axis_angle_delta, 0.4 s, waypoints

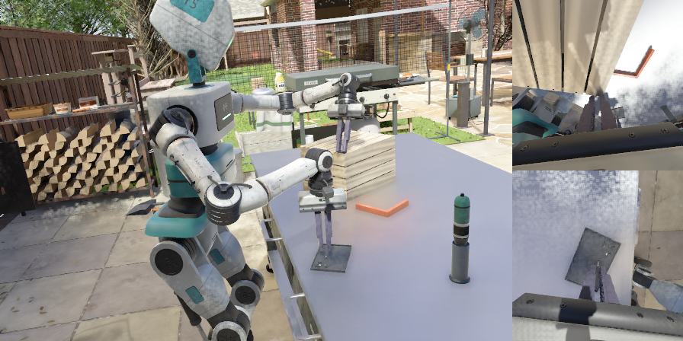R 459 -231 794, 0 0 -100, -99 -14 0, 10. L 509 196 966, -15 -46 -88, 95 -31 0, 12. Base. Camera 546 -1351 1380, -22 93 -29, 97 20 -11

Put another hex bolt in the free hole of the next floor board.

right position: 0.1 0.1 -2.0; rotation: -0.01 -0.20 0.98 0.2; gripper: 1.0
left position: 0.0 0.0 -0.2; rotation: 0.58 0.82 0.00 0.2; gripper: 1.2
base: 0.0 0.0 0.0
